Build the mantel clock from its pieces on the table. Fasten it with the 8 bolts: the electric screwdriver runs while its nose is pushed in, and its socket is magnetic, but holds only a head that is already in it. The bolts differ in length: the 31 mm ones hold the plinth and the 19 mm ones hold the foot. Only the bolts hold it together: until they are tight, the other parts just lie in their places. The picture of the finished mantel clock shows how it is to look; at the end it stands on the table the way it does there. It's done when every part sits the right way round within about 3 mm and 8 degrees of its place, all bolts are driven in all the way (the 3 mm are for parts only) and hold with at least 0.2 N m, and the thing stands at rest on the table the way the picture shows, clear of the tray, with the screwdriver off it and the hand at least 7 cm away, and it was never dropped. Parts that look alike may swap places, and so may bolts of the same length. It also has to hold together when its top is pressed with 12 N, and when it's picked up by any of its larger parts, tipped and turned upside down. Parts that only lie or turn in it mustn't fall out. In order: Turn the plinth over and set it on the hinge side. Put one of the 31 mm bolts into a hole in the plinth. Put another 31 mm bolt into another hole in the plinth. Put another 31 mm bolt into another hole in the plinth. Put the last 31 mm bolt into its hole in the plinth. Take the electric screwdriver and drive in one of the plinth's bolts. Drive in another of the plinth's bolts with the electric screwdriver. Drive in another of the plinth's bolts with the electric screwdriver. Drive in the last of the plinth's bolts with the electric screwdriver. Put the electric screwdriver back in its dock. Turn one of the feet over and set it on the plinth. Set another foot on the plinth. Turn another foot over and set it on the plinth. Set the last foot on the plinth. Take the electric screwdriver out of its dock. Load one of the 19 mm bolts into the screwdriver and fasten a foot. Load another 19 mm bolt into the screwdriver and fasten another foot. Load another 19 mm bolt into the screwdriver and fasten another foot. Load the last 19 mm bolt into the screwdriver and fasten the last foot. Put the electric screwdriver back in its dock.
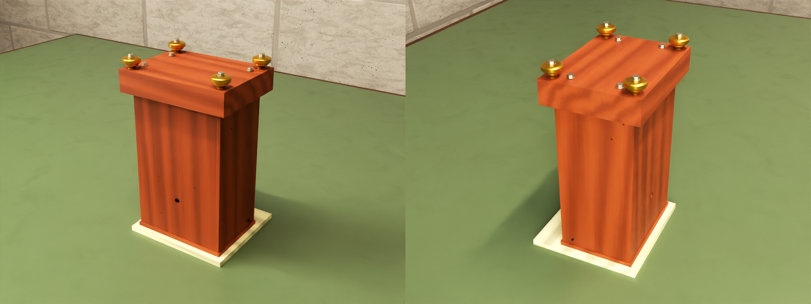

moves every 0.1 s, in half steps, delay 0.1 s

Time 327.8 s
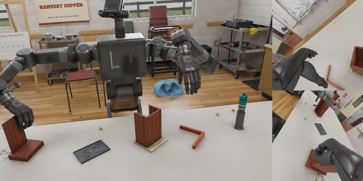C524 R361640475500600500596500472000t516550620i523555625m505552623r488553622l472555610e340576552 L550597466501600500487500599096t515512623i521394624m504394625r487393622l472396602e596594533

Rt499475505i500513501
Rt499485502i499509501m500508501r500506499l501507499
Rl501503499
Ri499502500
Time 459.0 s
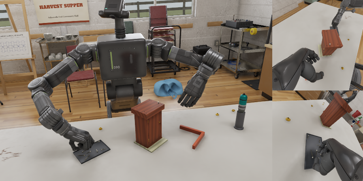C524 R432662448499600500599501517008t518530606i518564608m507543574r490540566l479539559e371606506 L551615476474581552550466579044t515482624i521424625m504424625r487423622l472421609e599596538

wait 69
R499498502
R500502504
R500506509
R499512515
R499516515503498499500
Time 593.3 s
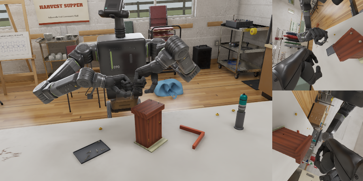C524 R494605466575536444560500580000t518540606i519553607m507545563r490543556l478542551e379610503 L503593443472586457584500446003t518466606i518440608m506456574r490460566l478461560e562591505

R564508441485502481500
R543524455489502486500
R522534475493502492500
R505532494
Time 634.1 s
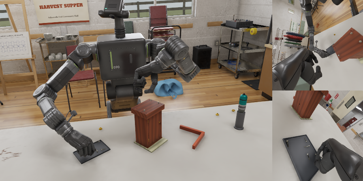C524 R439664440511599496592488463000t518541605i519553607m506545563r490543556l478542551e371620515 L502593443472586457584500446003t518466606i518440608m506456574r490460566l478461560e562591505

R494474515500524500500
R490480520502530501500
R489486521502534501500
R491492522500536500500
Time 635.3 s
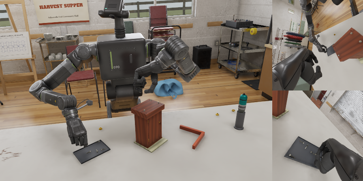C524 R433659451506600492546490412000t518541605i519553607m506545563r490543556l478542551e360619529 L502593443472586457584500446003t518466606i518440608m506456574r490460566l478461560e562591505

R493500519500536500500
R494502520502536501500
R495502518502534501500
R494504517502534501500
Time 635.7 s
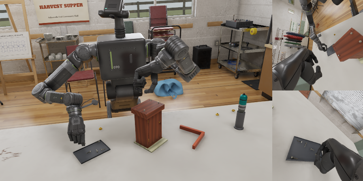C524 R431660455503600491519491402000t518541605i519553608m506545563r490543556l478542551e362624532 L502593443472586457584500446003t518466606i518440608m506456574r490460566l478461560e562591505

R493504519502534501500
R493504519501534503500
R494506521501534503500e520520501
R494508521502536501500
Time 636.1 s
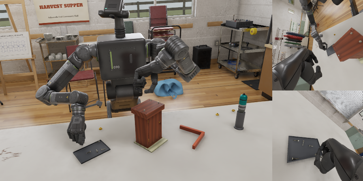C524 R429662459501600492493492401000t518541605i519553608m506545563r490543556l478542551e366629533 L502592443472586457584500446003t518466606i518440608m506456574r490460566l478461560e562591505

R493510519502534501500
R494514521502534501500
R495518518501530503500
R496522512501524503500
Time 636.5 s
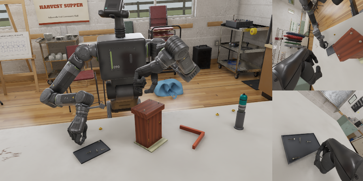C524 R427664462499600493471493405000t518541605i519553608m506545563r490543556l478542551e370633534 L502593443472586457584500446003t518466606i518440608m506456574r490460566l478461560e562591505

R499522506502516501500
R500514504
R501508503
hold
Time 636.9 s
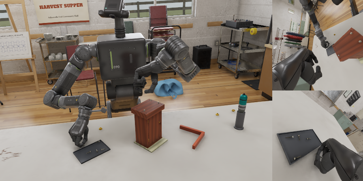C524 R427668463498600494462493408000t518541605i519553607m506545563r490543556l478542551e373637535 L503593443472586457584500446003t518466606i518440608m506456574r490460566l478461560e562591505

hold
Rt500503498i500497498m500500501
Rt500503499m500500502r500499501l500499501
R501500503500500500500t500502499i500498499
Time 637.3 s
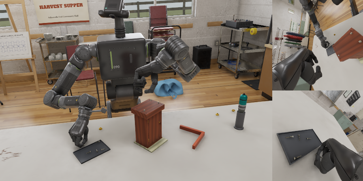C524 R427669463498600493462493408000t518541605i519554607m506545563r490543556l478542551e373637535 L503593443472586457584500446003t518466606i518440608m506456574r490460566l478461560e562591505

Rt500501500i500499500m500500499r500500501
Rt500499500i500501500r500501499l500501499
hold
Rt500498500i500502500
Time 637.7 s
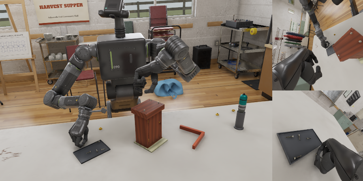C524 R427669464498600494462493408000t517540605i519554607m506545563r490543557l478542551e373637535 L503593443472586457584500446003t518466606i518440608m506456574r490460566l478461560e562591505

Rt500497500i499503500
Rt500494501i499506500m500500502r500499501l500500501
Rm500499506r500500503l501498503
Rr500499504l501498505
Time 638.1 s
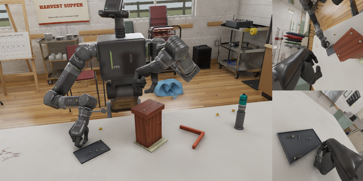C524 R427669464498600494462493408001t517536606i518559607m506544563r490542557l478542551e373637535 L503593443472586457584500446003t518466606i518440608m506456574r490460566l478461560e562591505

Rt500497500m500500506r500497505l500499503
Rm500500506r500497504l501498503
Rt500497501m500500505r500498504l501498503
Rt500499501l501499504
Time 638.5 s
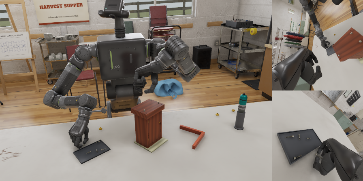C524 R427669463498600494462493408004t517533606i518561608m506544572r490539563l479539556e373637535 L503593443472586457584500446003t518466606i518440608m506456574r490460566l478461560e562591505

Rm500500502
Rr500501501
Rr500501501
hold
hold
hold
hold
hold
hold
hold
hold
hold
hold
hold
hold
hold
Rt501500501
hold
hold
hold
hold
hold
hold
Rt500499500
hold
hold
hold
Rt500499501
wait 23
R502496501
R502492501
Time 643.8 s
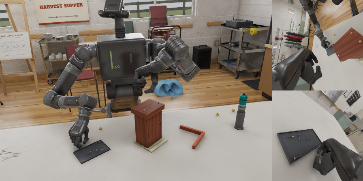C524 R427669463498600494462493408004t518533606i518561608m507543574r491540565l479539559e373637535 L503593443472586457584500446003t518466606i518440608m506456574r490460566l478461560e562591505

R502484501500498500500
R499474502500490500500
R499468502499478502500t500501499
R500476500498460499500e453460505
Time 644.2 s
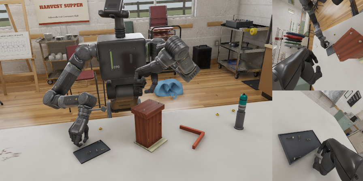C524 R427665463498600494467493406005t518532607i518561608m507543574r491540565l479539559e371634534 L503593443472586457584500446003t518466606i518440608m506456574r490460566l478461560e562591505

R500488500500444500500
R499492502500438500500
R501494503500438500500
R501494503500438500500
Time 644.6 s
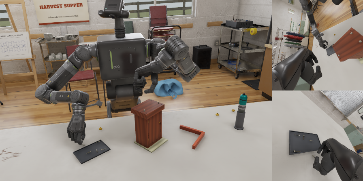C524 R427663463500600493506493400004t518533606i518561608m507543574r491540565l479539559e359623537 L502592443472586457584500446003t518466606i518440608m506456574r490460566l478461560e562591505

R502494501499436497500
R502496501499436497500
R500496500501438498500
R501494498500438500500
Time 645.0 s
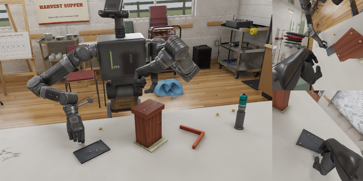C524 R427662464503600494545493411004t518533606i518561608m507543574r491540565l479539559e353614538 L502592443472586457584500446003t518466606i518440608m506456574r490460566l478461560e562591505

R501494498500436500500
R503494499500436500500
R501494498499438497500
R503494499499438497500
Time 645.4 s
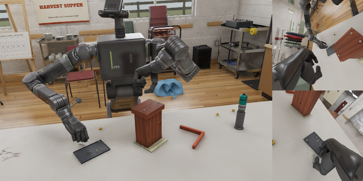C524 R427661463505600496584494446004t518533606i518561608m507543574r491540565l479539559e352607533 L502593443472586457584500446003t518466606i518440608m506456574r490460566l478461560e562591505

R504494500500436500500
R504494500500438500500
R504494500500438500500
R504494500500436500500
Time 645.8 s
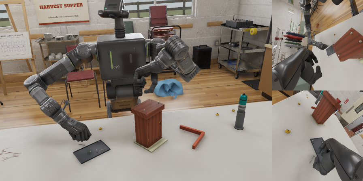C524 R428661463507600499598493483004t518533606i518561608m507543574r491540565l479539559e356610527 L502593443472586457584500446003t518466606i518440608m506456574r490460566l478461560e562591505

R504496500500436500500
R503496499499438502500
R503496499499438502500
R504494500499438502500
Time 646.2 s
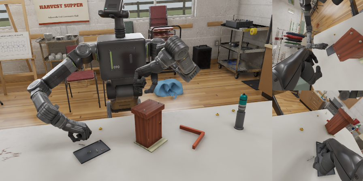C524 R428660463507600502595493530004t518533606i518561608m507543574r491540565l479539559e365613517 L502593443472586457584500446003t518466606i518440608m506456574r490460566l478461560e562591505

R504494500499438502500
R505494498499438502500
R508494497502442501500
R517492493502458501500e545484460
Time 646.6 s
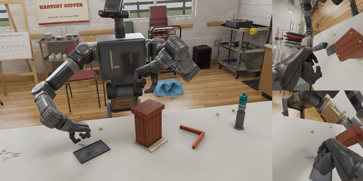C524 R428660462505600504571493570004t518533606i518561608m507543574r491540565l479539559e375613507 L502593443472586457584500446003t518466606i518440608m506456574r490460566l478461560e562591505

R521494490499476502500
R508508497499490502500e513484484
R497522505
R492518507
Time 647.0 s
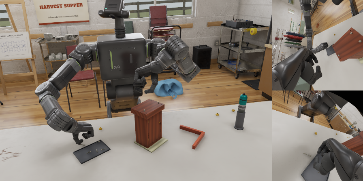C524 R431661461504600506554493584004t518533606i518561608m507543574r491540565l479539559e382610501 L503592443472586457584500446003t518466606i518440608m506456574r490460566l478461560e562591505

R496510507
hold
R501500503
hold
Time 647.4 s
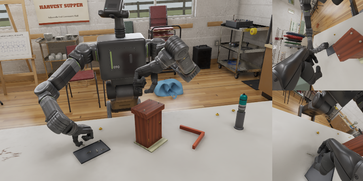C524 R430663462504600506555493583004t518533606i518561608m507543574r491540565l479539559e381610501 L502593443472586457584500446003t518466606i518440608m506456574r490460566l478461560e562591505

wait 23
R501498503
R498500504
R495504504
R491510509
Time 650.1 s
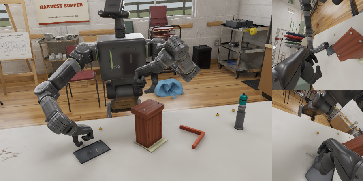C524 R430663462504600506555493583004t518533606i518561608m507543574r491540565l479539559e381610502 L503593443472586457584500446003t518466606i518440608m506456574r490460566l478461560e562591505

R489514512
R490518511
R494518508
R495514504
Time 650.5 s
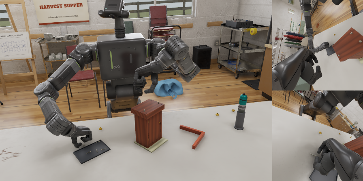C524 R427667464504600506555493583004t518533606i518561608m507543574r491540565l479539559e379612504 L502592443472586457584500446003t518466606i518440608m506456574r490460566l478461560e562591505

R499506502
R502502501
hold
hold
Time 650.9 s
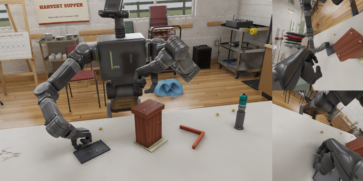C524 R427669464504600506555493583004t518533606i518561608m507543574r491540565l479539559e379612504 L502593443472586457584500446003t518466606i518440608m506456574r490460566l478461560e562591505

Rt500500501
hold
hold
R503500504
hold
R501502503
Rt499499501
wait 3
Rt500501501
Rt500502499i500498499m500500499
Rt500504498i501496498m500500497r499500498l500500498
Rt500505498i501494498r500500497l500500497
Rm500500497r500500497l501500497
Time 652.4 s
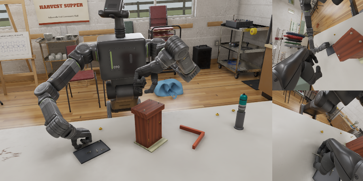C524 R427669464504600506555493583000t518536604i519559606m507543572r490540564l479539558e380613504 L503593443472586457584500446003t518466606i518440608m506456574r490460566l478461560e562591505

R501500503t500503499m500500497r500500497l501501497
Rt500501500i500499500m500500497r500500497
Rt500502500i500498500m500500497r500500497l500500498
R501500503t500502500i500498500m500500497r500500497l500500498
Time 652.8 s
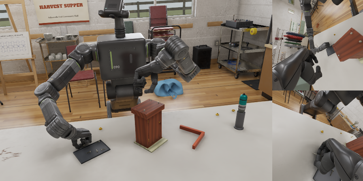C524 R427670464504600506555493583000t518540604i519555605m507543569r490540561l479540555e380613504 L502592443472586457584500446003t518466606i518440608m506456574r490460566l478461560e562591505

R501502503i500498500m500500497l500500498
Rt500501501i500499501r500501498l500501498
Rm500501499
Rr499502500l500501500
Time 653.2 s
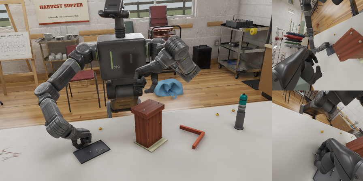C524 R427669464504600506555493583000t518540604i519554606m507543566r491540558l479540553e380613504 L503592443472586457584500446003t518466606i518440608m506456574r490460566l478461560e562591505

Ri500499500m500501501
R501502503t500501500r500501501l500500501
Rr500500501
Rm500500501
Rr500500501l500500501
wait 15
R501500503
R501498503
R501494503
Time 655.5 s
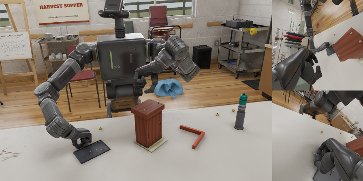C524 R427669464504600506555493583000t518540604i519554606m507544567r490542560l478541554e380613504 L503593443472586457584500446003t518466606i518440608m506456574r490460566l478461560e562591505

R501486503500498500500t500502500i500498500
R501478503
R502480501i500497499
R502486501t501503499i501496498m500500499r500500499l501500499
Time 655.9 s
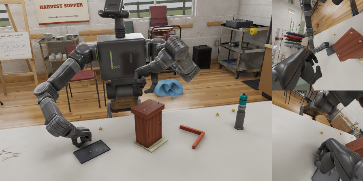C524 R427667464504600506554493584000t518541605i519554607m507544567r490542560l478541554e379612504 L502592443472586457584500446003t518466606i518440608m506456574r490460566l478461560e562591505

Rt501504498
Rt501505497i501495497m500500498r500501498l500501498
Rm500500498r500501498
Rm500501498l500501498
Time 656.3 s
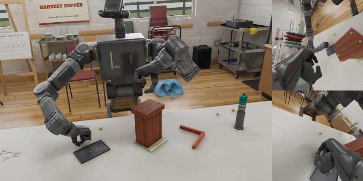C524 R427666464504600506554493584000t518541605i519554607m507544566r490542558l479541553e379612504 L503592443472586457584500446003t518466606i518440608m506456574r490460566l478461560e562591505

Rr499501498
Rt501505498m500500499
hold
hold
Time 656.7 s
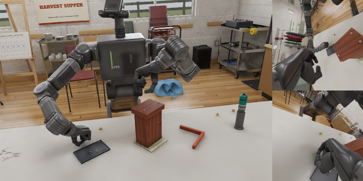C524 R427666464504600506554493584000t518541605i519554607m507545563r490543556l478542551e379612504 L503592443472586457584500446003t518466606i518440608m506456574r490460566l478461560e562591505

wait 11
R501494503
R501490503
R504480502498500499500
R505466503497500496500
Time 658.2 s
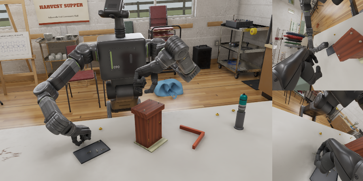C524 R427665464504600506554493584000t518541605i519554607m507545563r489543556l478542551e379611504 L502593443472586457584500446003t518466606i518440608m506456574r490460566l478461560e562591505

R513448502493502492500
R526428502489502483500
R539418502483504476500
R547422504481504475500
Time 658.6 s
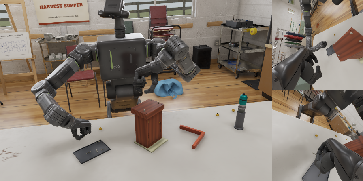C524 R431652464513599499554494584000t518541605i519554607m507545563r489543556l478542551e374608505 L502593443472586457584500446003t518466606i518440608m506456574r490460566l478461560e562591505

R549432505481504472500e482490509
R550440503481504472500
R550444503481504472500
R550446503481504472500
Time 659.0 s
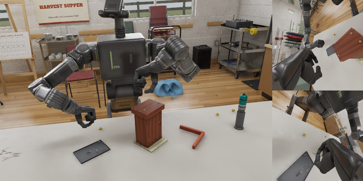C524 R441640463530594486556495583000t518541605i519554607m507545563r489543556l478542551e371607507 L503592443472586457584500446003t518466606i518440608m506456574r490460566l478461560e562591505

R550448503480504469500
R550452503480504469500
R550456503481504472500
R550456503481504472500
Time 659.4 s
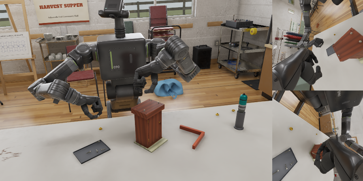C524 R453629463548583471557495582000t518541605i519554607m507545563r489543556l478542551e370609509 L502593443472586457584500446003t518466606i518440608m506456574r490460566l478461560e562591505

R552458504479504471500
R553458502479504471500t500505497
R555458501481504472500e511518501
R557458502481502472500
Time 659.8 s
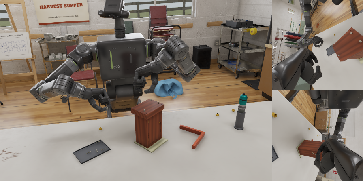C524 R464619463563566458559496581000t518541605i519554607m507545563r489543556l478542551e371613511 L502593443472586457584500446003t518466606i518440608m506456574r490460566l478461560e562591505

R562458502479502471500
R566460502479504471500
R572464503481504472500
R582464502479504471500
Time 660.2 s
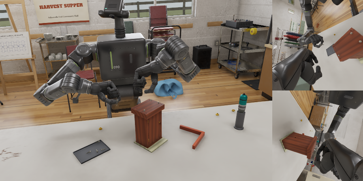C524 R478610462573545448560495580000t518541605i519554607m507545563r489543556l478542551e376618510 L503593443472586457584500446003t518466606i518440608m506456574r490460566l478461560e562591505

R582476502481504475500e552532491
R571498502486504479500
R549518500491502487500
R522534500495500493500
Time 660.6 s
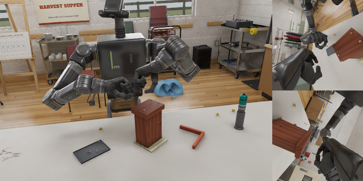C524 R496605462578523441561494579000t518541605i519554607m507545563r489543556l478542551e388626508 L503593443472586457584500446003t518466606i518440608m506456574r490460566l478461560e562591505

R506532501496500495500
R501522503
R499510502
hold
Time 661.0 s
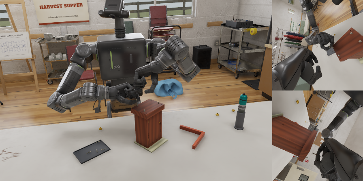C524 R498611462579519441561494579000t518541605i519554607m507545563r489543556l478542551e389630511 L503593443472586457584500446003t518466606i518440608m506456574r490460566l478461560e562591505

hold
hold
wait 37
R499498502501500503500
R500498500501500507500
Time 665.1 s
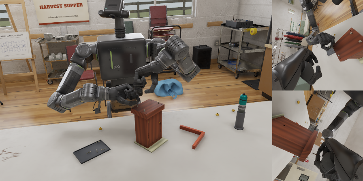C524 R498612461578519441561494579000t518541605i519554607m507545563r489543556l478542551e389630511 L503593443472586457584500446003t518466606i518440608m506456574r490460566l478461560e562591505

R500500500502500510500
R499502502502500510500
R499504502501500507500
R501504503
